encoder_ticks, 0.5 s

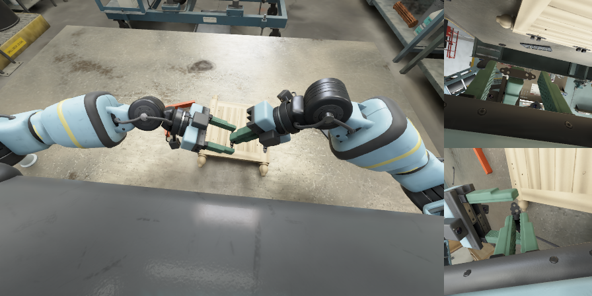R joints 80 37 -57 123 -101 67 71, 411 -11 887, 0 72 -69, 2 -69 -72, 9. L joints 91 48 -82 120 -75 28 137, 412 5 880, 0 -91 -41, 100 0 0, 62. Torso joints 369. Base. Head 5 63. Camera 191 6 1250, 46 4 -89, 10 -100 0
2956,2464,1403,3449,904,2814,2859,9,3089,2589,1117,3414,1199,2372,3612,62,369,0,0,2048,2110,2760

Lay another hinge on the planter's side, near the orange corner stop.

2956,2463,1403,3449,904,2814,2860,6,3086,2605,1130,3418,1221,2384,3594,66,369,0,0,2048,2110,2760
